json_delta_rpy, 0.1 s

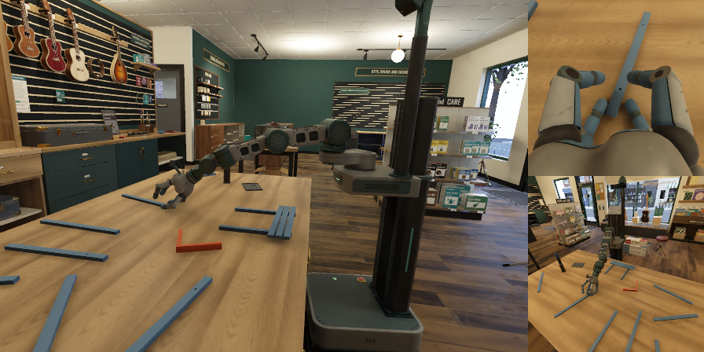R 924 167 35, 77 -10 -63, -53 -64 -55, 55, tips 0 -37 157, 38 0 158, 0 37 157, -37 0 157. Base. Camera 474 1295 398, 2 -98 -21, -100 -3 4

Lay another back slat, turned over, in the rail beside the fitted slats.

{"arm": {"position": {"x": 0.1, "y": 0.2, "z": -1.3}, "grip": 0.24, "thumb": {"thumb_x": 0.0, "thumb_y": 9.0, "thumb_z": 0.0}, "index": {"index_x": -8.0, "index_y": 0.0, "index_z": 0.0}, "middle": {"middle_x": 0.0, "middle_y": -9.0, "middle_z": 0.0}, "ring": {"ring_x": 8.0, "ring_y": 0.0, "ring_z": 0.0}}}
